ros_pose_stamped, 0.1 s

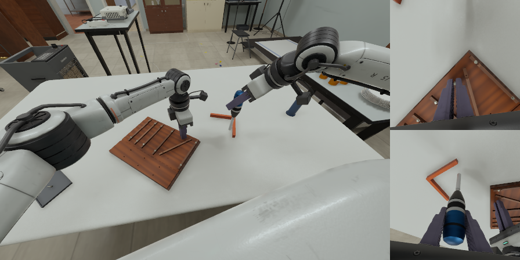R 461 -299 185, 51 18 -84, -33 94 0, 37. L 496 -99 36, 0 1 -100, -100 -4 0, 6. Base. Head -20 50. Camera 143 -26 499, 60 -22 -77, -34 -94 0
right_pose: {position: {x: 0.4608, y: -0.2991, z: 0.1853}, orientation: {x: -0.160, y: 0.945, z: 0.047, w: 0.280}}
right_gripper: {position: 0.0373}
left_pose: {position: {x: 0.4964, y: -0.0985, z: 0.0364}, orientation: {x: -0.722, y: 0.692, z: 0.002, w: 0.002}}
left_gripper: {position: 0.0061}
base: {forward: 0.0000, left: 0.0000, turn_left: 0.000}
head: {pan: -0.348, tilt: 0.874}

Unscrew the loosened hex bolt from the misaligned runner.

right_pose: {position: {x: 0.4606, y: -0.2992, z: 0.1867}, orientation: {x: -0.160, y: 0.945, z: 0.047, w: 0.280}}
right_gripper: {position: 0.0274}
left_pose: {position: {x: 0.4969, y: -0.0998, z: 0.0364}, orientation: {x: -0.722, y: 0.692, z: -0.002, w: 0.004}}
left_gripper: {position: 0.0211}
base: {forward: 0.0000, left: 0.0001, turn_left: 0.000}
